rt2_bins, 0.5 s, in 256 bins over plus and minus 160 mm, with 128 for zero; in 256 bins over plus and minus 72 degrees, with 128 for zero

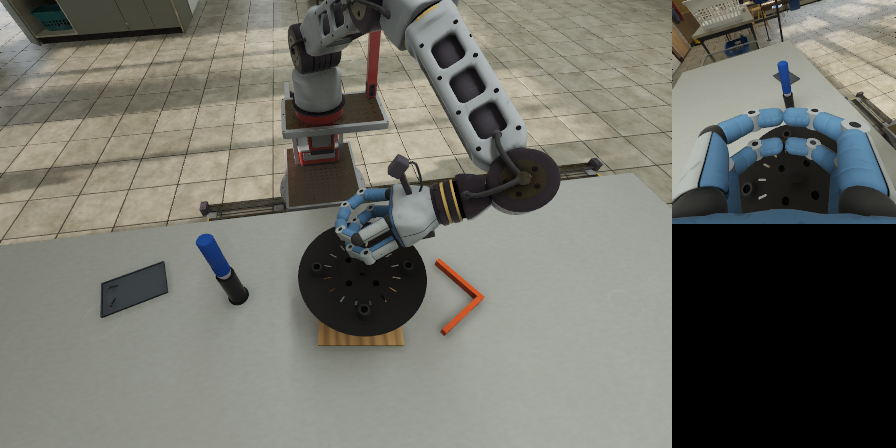R 944 -13 285, -18 -88 -45, -95 27 -14, 0, tips 18 -7 130, 18 7 129, -18 9 130, -18 -9 130. Base. Camera 1235 -47 672, -62 6 -78, 13 99 -3

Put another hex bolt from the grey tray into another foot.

0 142 199 113 99 146 171 255 128 128 128 128 128 128 128 128 128 128 128 128 128 128 128
